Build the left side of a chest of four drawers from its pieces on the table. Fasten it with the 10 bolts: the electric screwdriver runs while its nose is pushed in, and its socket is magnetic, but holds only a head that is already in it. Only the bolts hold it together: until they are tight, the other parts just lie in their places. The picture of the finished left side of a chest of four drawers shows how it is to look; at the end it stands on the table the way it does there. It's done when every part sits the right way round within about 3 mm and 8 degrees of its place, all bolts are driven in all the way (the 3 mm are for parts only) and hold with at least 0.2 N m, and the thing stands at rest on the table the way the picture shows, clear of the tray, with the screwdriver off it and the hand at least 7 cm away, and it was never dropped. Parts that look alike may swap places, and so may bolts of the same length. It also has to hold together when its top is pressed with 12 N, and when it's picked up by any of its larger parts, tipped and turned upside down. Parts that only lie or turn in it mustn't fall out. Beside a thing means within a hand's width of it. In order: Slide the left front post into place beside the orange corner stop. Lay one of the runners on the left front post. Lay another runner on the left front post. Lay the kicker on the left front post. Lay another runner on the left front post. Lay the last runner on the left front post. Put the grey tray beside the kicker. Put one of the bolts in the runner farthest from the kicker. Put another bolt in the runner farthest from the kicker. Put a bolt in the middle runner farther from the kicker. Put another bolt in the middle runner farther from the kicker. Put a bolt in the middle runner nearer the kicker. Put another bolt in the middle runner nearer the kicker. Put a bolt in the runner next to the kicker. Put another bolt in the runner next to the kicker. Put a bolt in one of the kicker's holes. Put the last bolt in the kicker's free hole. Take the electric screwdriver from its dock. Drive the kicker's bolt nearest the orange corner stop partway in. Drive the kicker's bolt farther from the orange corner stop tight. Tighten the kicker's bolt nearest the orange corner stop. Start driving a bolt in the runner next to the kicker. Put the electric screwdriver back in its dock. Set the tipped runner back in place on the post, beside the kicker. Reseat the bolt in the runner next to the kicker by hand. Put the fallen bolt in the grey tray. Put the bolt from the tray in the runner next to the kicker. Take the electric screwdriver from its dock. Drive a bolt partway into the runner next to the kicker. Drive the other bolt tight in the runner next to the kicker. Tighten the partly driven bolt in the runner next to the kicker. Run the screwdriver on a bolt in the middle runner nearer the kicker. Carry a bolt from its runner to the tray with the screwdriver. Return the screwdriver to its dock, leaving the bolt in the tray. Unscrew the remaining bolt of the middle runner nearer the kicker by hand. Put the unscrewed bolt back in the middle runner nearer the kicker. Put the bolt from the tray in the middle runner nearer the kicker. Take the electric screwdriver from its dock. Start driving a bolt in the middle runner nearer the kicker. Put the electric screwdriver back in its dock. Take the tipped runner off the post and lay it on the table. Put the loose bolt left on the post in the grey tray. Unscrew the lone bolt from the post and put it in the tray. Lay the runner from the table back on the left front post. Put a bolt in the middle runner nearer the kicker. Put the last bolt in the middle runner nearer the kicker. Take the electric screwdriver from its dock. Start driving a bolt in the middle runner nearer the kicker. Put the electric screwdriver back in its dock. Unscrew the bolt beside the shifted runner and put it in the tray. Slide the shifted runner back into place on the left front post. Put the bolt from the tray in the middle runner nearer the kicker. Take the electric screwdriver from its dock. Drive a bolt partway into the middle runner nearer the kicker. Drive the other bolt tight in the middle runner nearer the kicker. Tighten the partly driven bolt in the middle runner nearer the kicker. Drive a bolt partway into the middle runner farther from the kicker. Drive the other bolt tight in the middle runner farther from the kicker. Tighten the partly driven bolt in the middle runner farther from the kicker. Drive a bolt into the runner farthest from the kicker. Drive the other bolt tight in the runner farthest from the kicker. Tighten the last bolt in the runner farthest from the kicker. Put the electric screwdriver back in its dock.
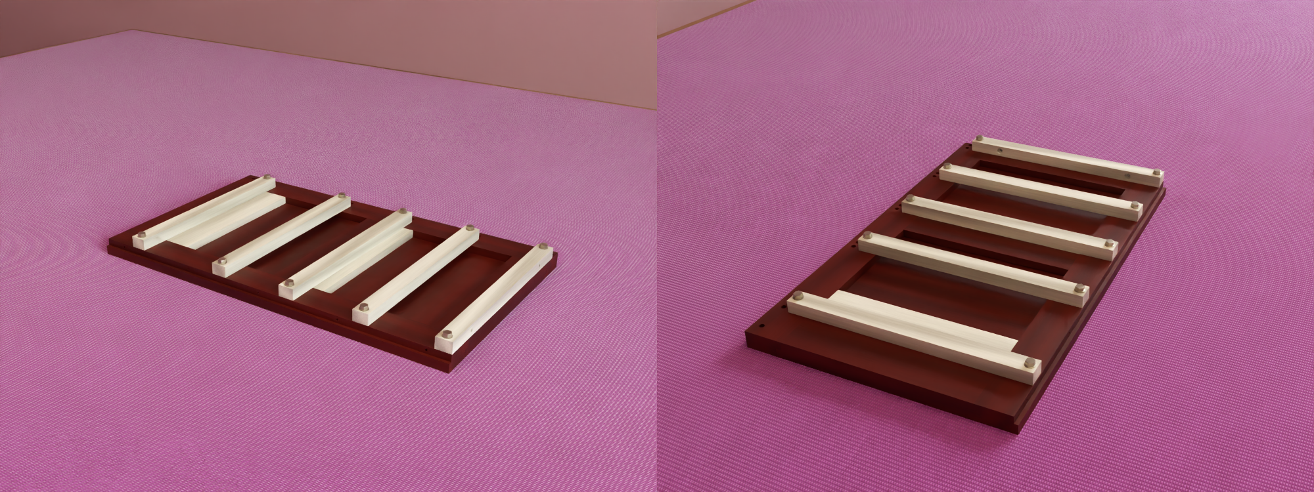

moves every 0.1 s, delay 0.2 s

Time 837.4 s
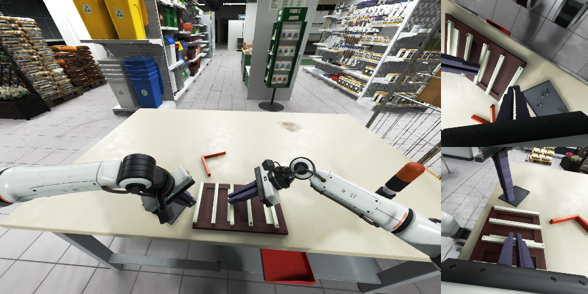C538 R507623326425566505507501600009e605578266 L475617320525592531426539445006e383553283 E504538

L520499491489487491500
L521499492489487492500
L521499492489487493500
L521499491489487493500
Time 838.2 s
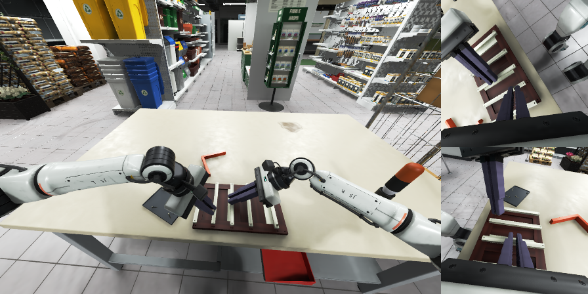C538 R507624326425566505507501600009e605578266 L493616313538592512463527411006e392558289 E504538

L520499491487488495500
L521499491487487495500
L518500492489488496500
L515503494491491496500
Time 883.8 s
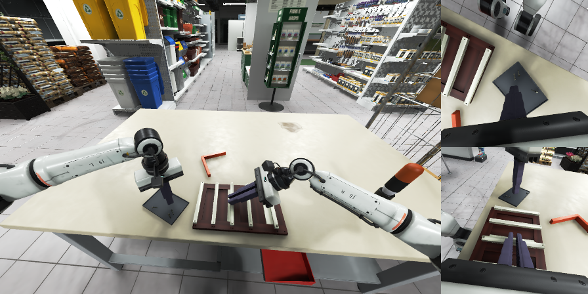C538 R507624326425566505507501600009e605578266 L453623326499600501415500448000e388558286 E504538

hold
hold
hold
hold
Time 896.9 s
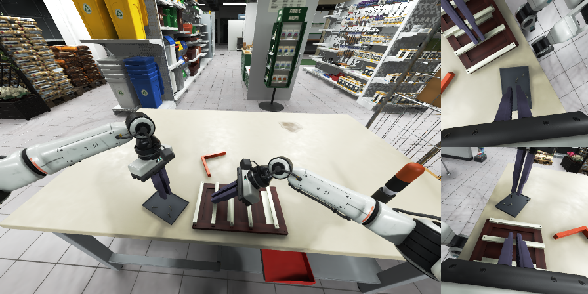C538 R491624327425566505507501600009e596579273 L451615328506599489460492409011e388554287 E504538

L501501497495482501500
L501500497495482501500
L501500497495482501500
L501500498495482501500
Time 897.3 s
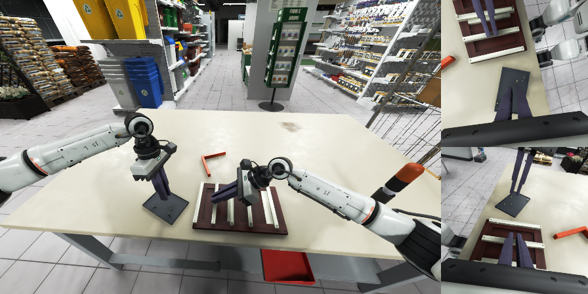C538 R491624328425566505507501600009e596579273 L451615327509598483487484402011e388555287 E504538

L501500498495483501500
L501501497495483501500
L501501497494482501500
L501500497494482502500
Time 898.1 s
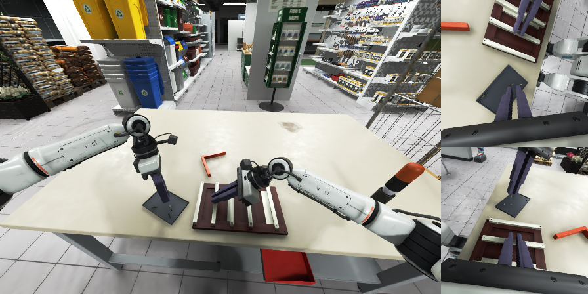C538 R491624328425566505507501600009e596579272 L451615326516595474539469413011e388556286 E504538

L501501497493483503500
L501501497493483503500
L500500497493483503500
L501500497493484504500
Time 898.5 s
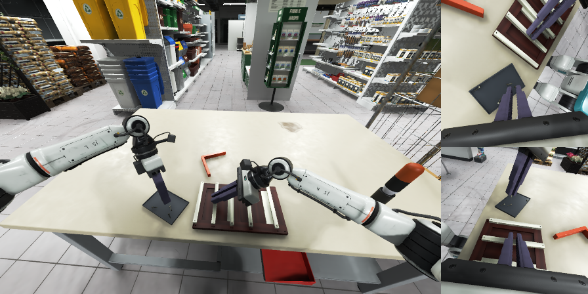C538 R491624328425566505507501600009e596579272 L451616325520593469561463430011e388557286 E504538

L501501497493484504500
L501501497493483504500
L500501497493483504500
L501501498492484504500
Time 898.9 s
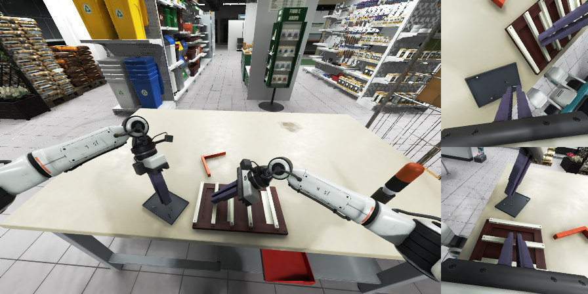C538 R491624328425566505507501600009e596579272 L451616323523591464579461452011e388558286 E504538

L501501498492484504500
L501501497492484505500
L500501497492484505500
L501501497492485505500
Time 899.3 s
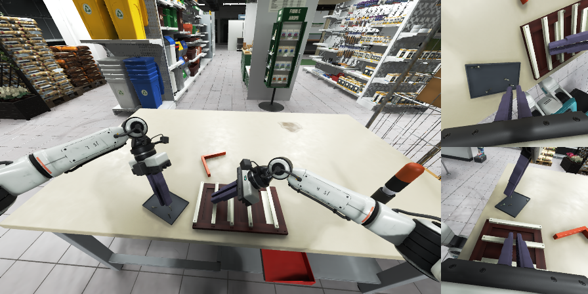C538 R491624328425566505507501600009e596579272 L451617322527588460590463478011e388558286 E504538

L501501497491485505500
L501501497491484505500
L501501497491484506500
L501501498492485506500
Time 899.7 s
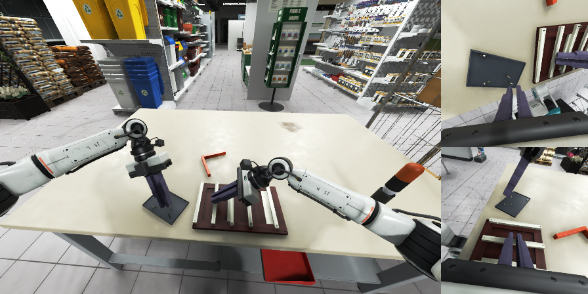C538 R491624328425566505507501600009e596579272 L451617321530584455595469505011e389559286 E504538

L501501498491485506500
L500501498491485506500e500497501
L501501497491486506500
L501501497491485506500
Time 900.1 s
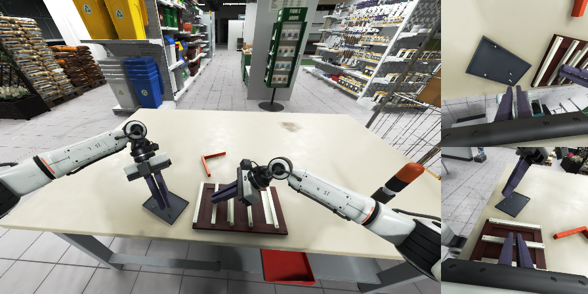C538 R491624328425566505507501600009e596579273 L451618319533581451593481531011e389559286 E504538

L501501497491485506500
L501502498491486505500
L501506499493489504500
L501510499495493503500
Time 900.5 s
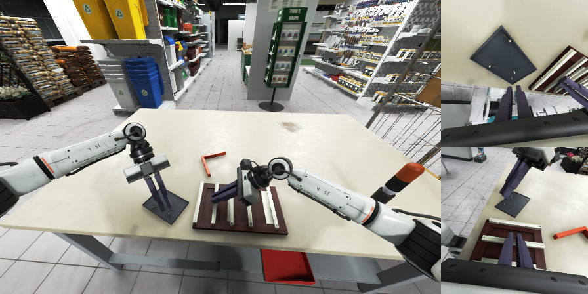C538 R491624328425566505507501600009e596579272 L451618318537578449585495553011e389559286 E504538

L500512499498497502500
L500511500
L500506500500500500500
hold
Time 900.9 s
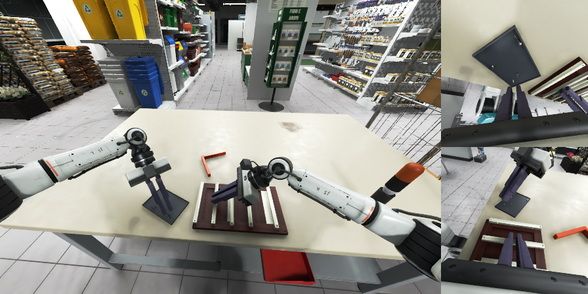C538 R491624328425566505507501600009e596579272 L451623317539576447580501560011e389560286 E504538

hold
hold
hold
hold
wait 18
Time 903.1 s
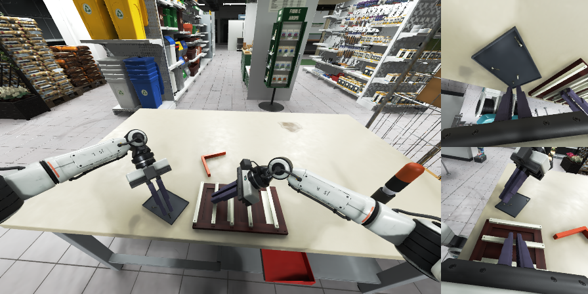C538 R491624328425566505507501600009e596579272 L451623317539576447580501560011e390561286 E504538

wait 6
L500502501
L500505501500501500500
L499508500500502500500
L499507500500502500500
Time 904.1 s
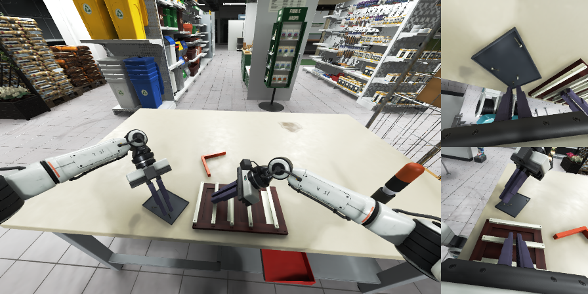C538 R491624328425566505507501600009e596579273 L451624317539576447580501560011e390561286 E504538

L499506500
L500505500
L500504500
L500503500
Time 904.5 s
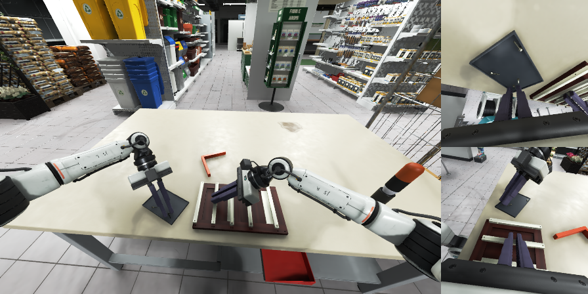C538 R491624328425566505507501600009e596579272 L451627317537576446581501559011e391562287 E504538

hold
hold
L500500500500500500489
hold
hold
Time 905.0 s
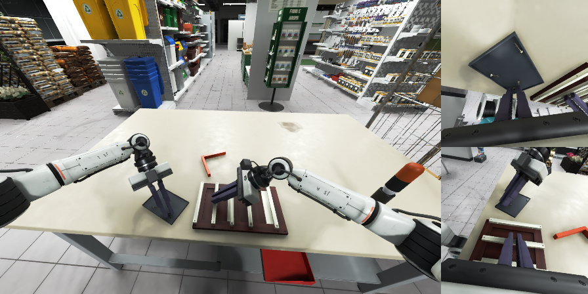C538 R491624328425566505507501600009e596579272 L451628317537576447581501559011e391563287 E504538

hold
hold
hold
hold
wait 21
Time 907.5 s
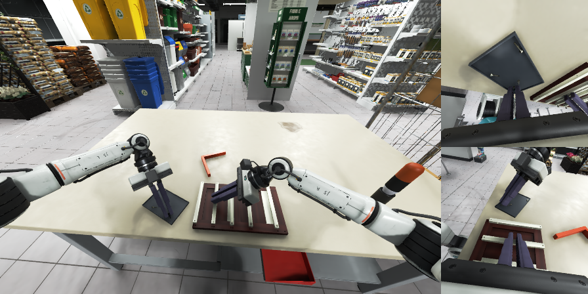C538 R491624328425566505507501600009e596579272 L451628317538576447581501559006e391563287 E504538

L500493500
L501484500501501500500
L502481500503503498500
L504483499504505496500
L507490498507508495500
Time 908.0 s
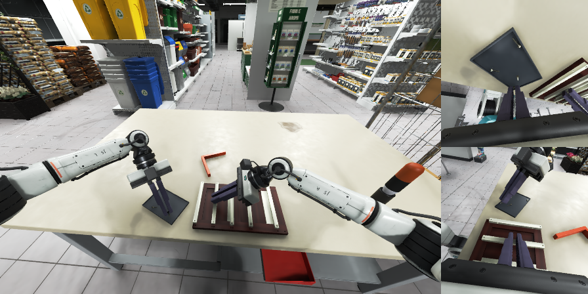C538 R491624328425566505507501600009e596579272 L451623317537576447582500558006e390561287 E504538

L510496498510511493500
L512498498511513492500
L511499498511513492500
L512499498512512492500
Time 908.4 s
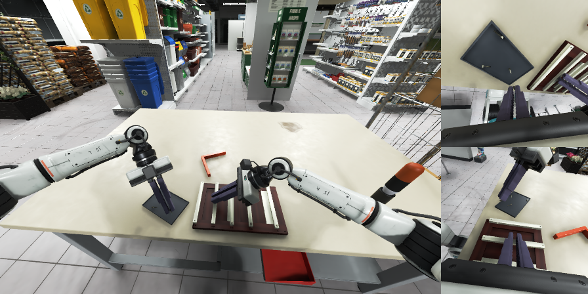C538 R491624328425566505507501600009e596579272 L454620316537579452588486545006e388560286 E504538

L512499498512512493500
L512499498512513493500
L511499498512513493500
L511499498512513494500
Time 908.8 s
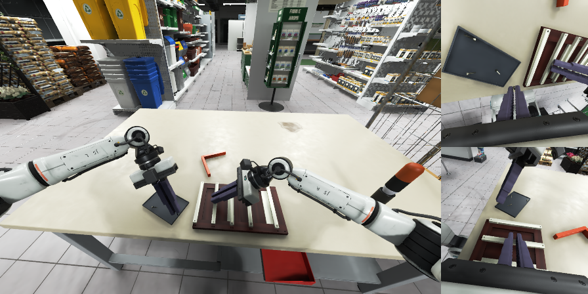C538 R491624328425566505507501600009e596579273 L460619316538583459592470523006e387560284 E504538

L512499498512514494500
L512498498511514494500
L512498498511513495500
L512499498512513495500
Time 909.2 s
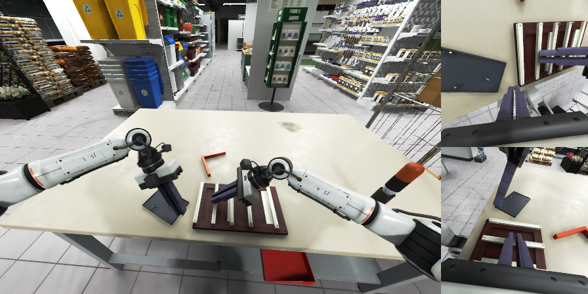C538 R491624328425566505507501600009e596579273 L465618315538586467591459497006e386560283 E504538

L512499498512514496500
L511499498512514496500
L512499498512514496500
L511499498512514497500
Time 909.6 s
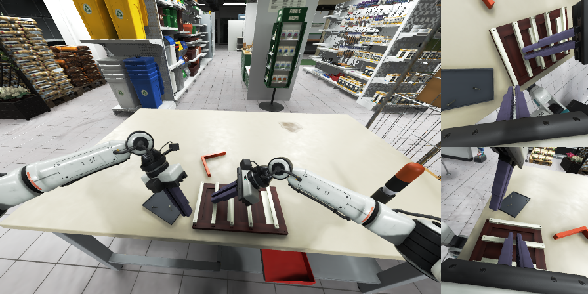C538 R491624328425566505507501600009e596579273 L471617314538589475585456471006e386561283 E504538

L512499498512515497500
L512499498512515497500
L511500498511514498500
L511499499511514498500
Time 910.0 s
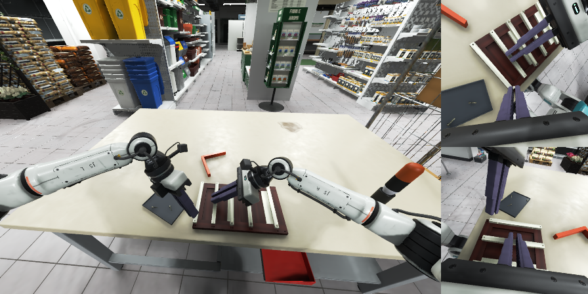C538 R491624328425566505507501600009e596579273 L477616313538591483573459445006e386561283 E504538

L511499499512515499500
L511499498512515499500
L512499498512514499500
L511499498512514500500
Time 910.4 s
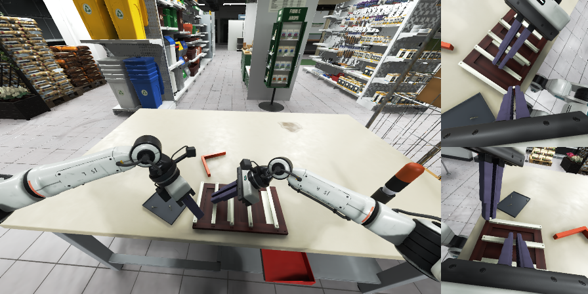C538 R491624328425566505507501600009e596579273 L482616311537593491558470424006e388562284 E504538

L511499497512515500500e505496505
L512499497511515500500
L512499498511515500500
L510501499510513500500
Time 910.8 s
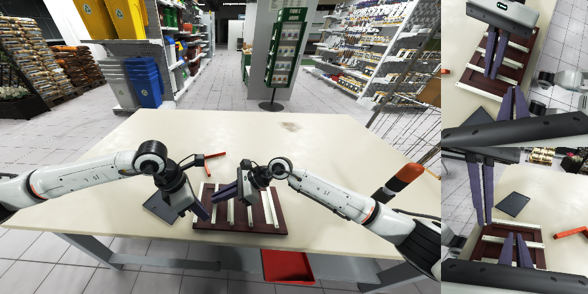C538 R491624328425566505507501600009e596579272 L487615310536593500539485409006e390561286 E504538

L508504499508510500500
L505508499505506500500
L502511500
L500509500501501500500
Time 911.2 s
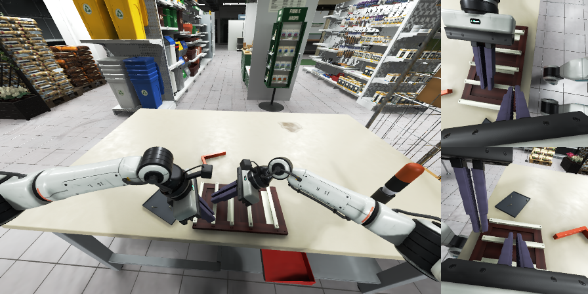C538 R491624328425566505507501600009e596580272 L491616309537593506522498402006e392562288 E504538

L499505500
L499503500
hold
hold
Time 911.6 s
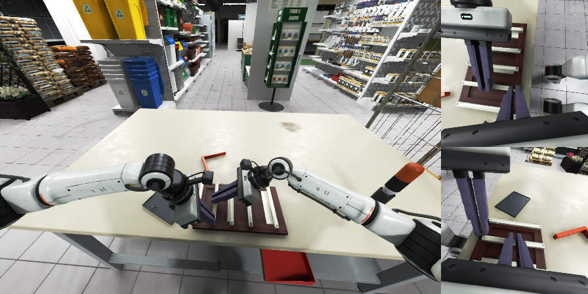C538 R491624328425566505507501600009e596580272 L492619309537593507520499402006e392563287 E504538

hold
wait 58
L500501500
L500503501
L500504501
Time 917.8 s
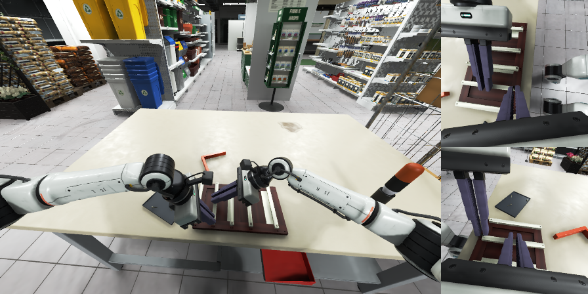C538 R491624328425566505507501600009e596580272 L491619309537593507520499402006e392563287 E504538

L501503501
L501502500
L500502500
hold
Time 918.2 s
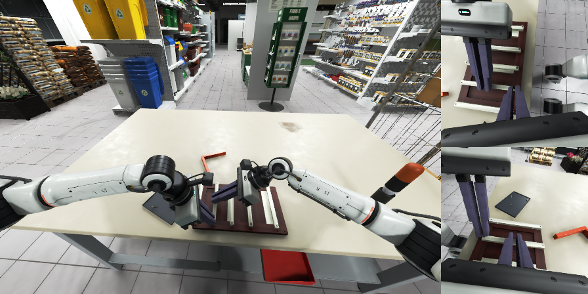C538 R491624328425566505507501600009e596580272 L492620309537593507520499402006e392564287 E504538

L499501501
L499501501
hold
L500501500
L500501500500499500500
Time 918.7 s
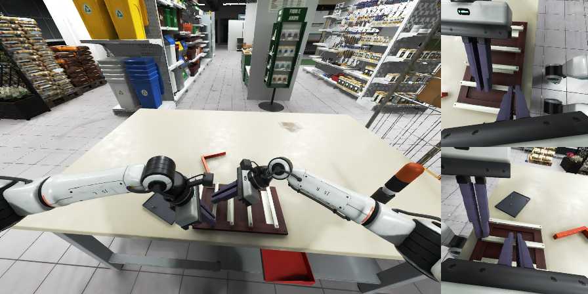C538 R491624328425566505507501600009e596580273 L492621309537593507520499402006e392564287 E504538

L500501501500500498500
L500501501501500494500
L500501500502500491500
L499501500503500488500
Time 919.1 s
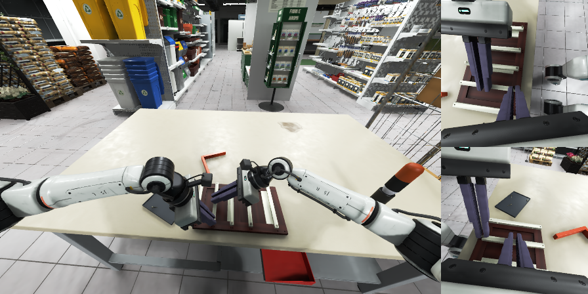C538 R491624328425566505507501600009e596580273 L492621309539592507520498402006e391564286 E504538

L499501500503500487500
L499501500503500486500
L499501501502500487500
L499501501502500491500
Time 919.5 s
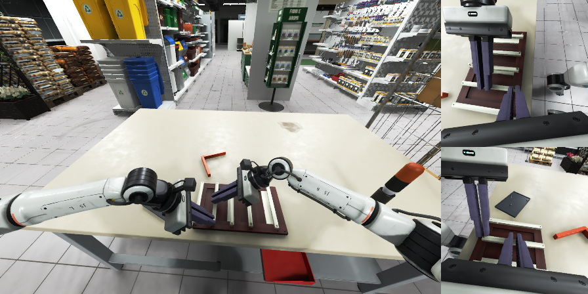C538 R491624328425566505507501600009e596580272 L491621309555583511520499402006e383566278 E504538

L499502501501499494500
hold
hold
hold
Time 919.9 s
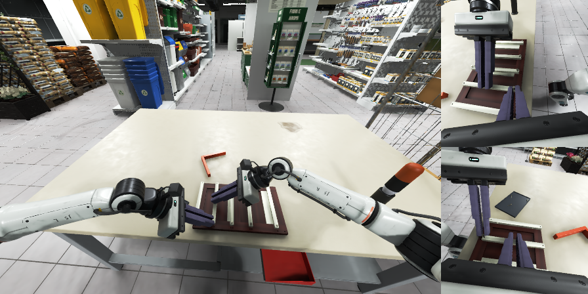C538 R491624328425566505507501600009e596580273 L490622309566574512521498402006e377567270 E504538

L500500501501500500500
hold
hold
hold
hold
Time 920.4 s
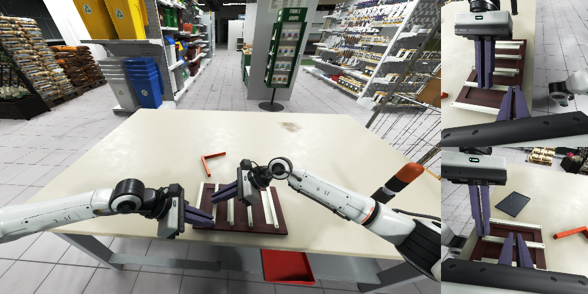C538 R491624328425566505507501600009e596580273 L490622309566574513521498402006e377567270 E504538

hold
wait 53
L500501501
L500503501500500500500
L500503501500500500515
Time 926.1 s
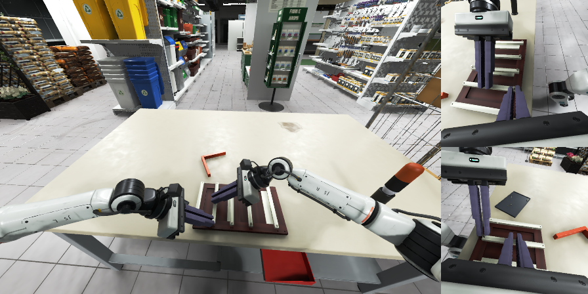C538 R491624328425566505507501600009e596580273 L490622309566574513521498402006e377567270 E504538

L500502501500500500505
hold
hold
L498497499
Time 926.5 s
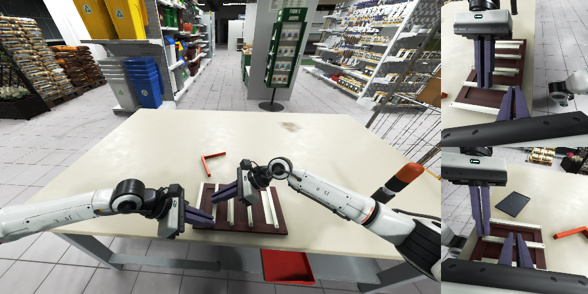C538 R491624328425566505507501600009e596580273 L490623309566574512520498402016e377567270 E504538

L495489498499499500500
L492485499496497501500
L490487501492495501500
L489492503488493501500
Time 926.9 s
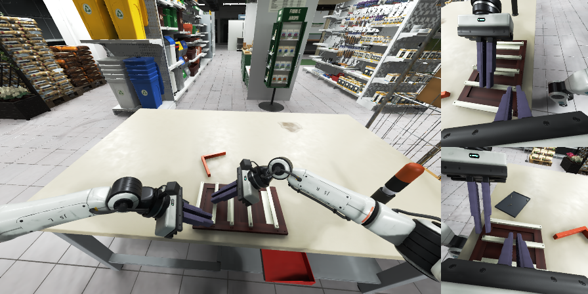C538 R491624328425566505507501600009e596580272 L489620309566574512521497402011e376566269 E504538

L490495504485490501500
L491497504484489501500
L491499504484490501500
L491499504485490501500
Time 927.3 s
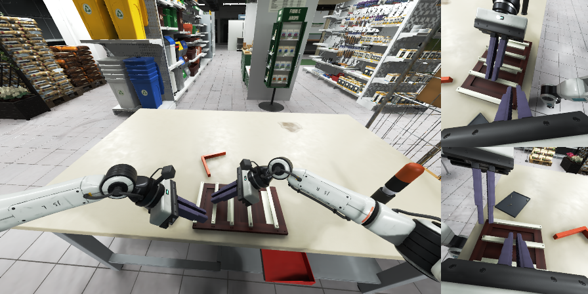C538 R491624328425566505507501600009e596580272 L484616310563577506534480408011e375563270 E504538

L490499504485489501500
L490499504485489502500
L490499504485490503500
L490499504485490503500
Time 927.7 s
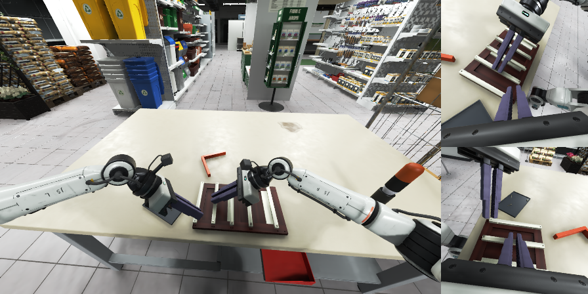C538 R491624328425566505507501600009e596580272 L480616312561579498548460422011e375562271 E504538

L489499505485489503500e502494506
L490499505485489504500
L490499504485489504500
L490499503485489504500
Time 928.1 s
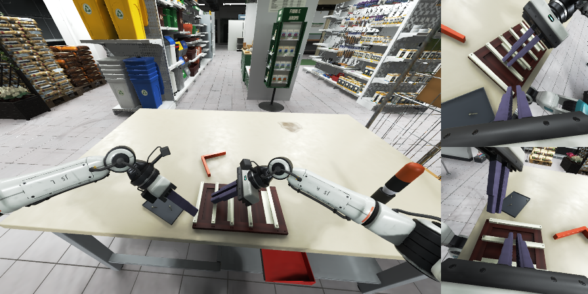C538 R491624328425566505507501600009e596579273 L475616315559580489561447442011e376561273 E504538

L490500504486489505500
L490500504486489506500
L490500504486489506500
L490500504486489506500
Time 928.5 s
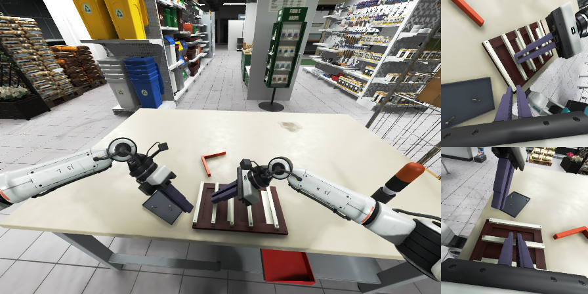C538 R491624328425566505507501600009e596579273 L470615316556581481573441466011e378559275 E504538

L490500505486489506500
L490501505487489506500
L490501504487489507500
L489501504487489507500
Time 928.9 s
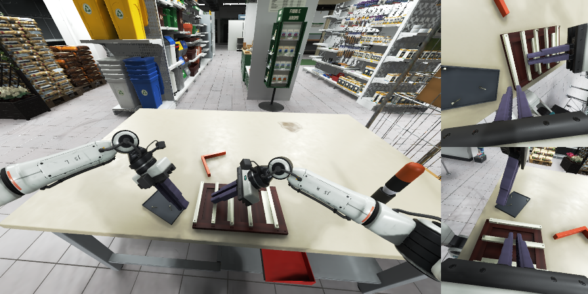C538 R491624328425566505507501600009e596579273 L466616318552581472582444491011e380558279 E504538

L489501504487489508500
L490502504487489508500
L490501505487489508500
L490501505487489509500
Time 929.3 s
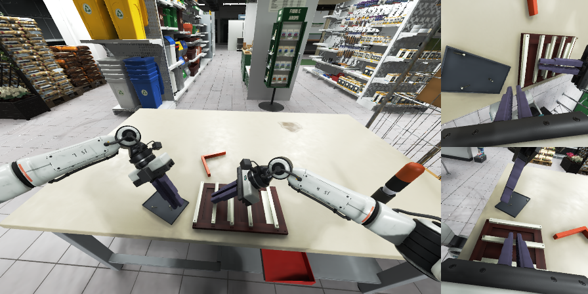C538 R491624328425566505507501600009e596579273 L461616320548580465588454516011e383558281 E504538

L490502504488489509500
L490502504488489509500
L490502504488489510500
L490502504488489510500
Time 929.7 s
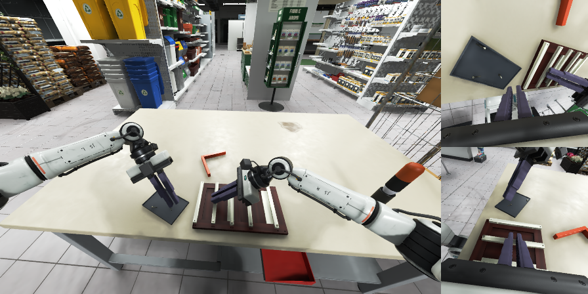C538 R491623328425566505507501600009e596579273 L456617322545579457588471538011e386557285 E504538

L490502504489490510500
L491503504490491509500
L493507503492493507500
L495511502494495505500
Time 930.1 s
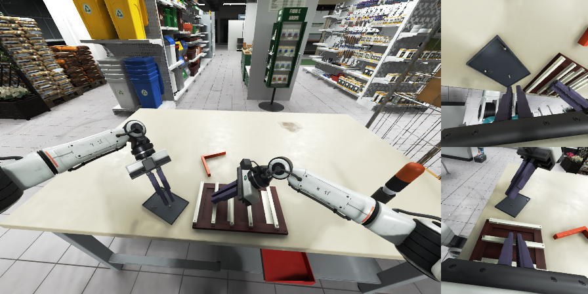C538 R491624328425566505507501600009e596579273 L452618323540577450583492555011e391556288 E504538

L498513501
L500511500
hold
hold
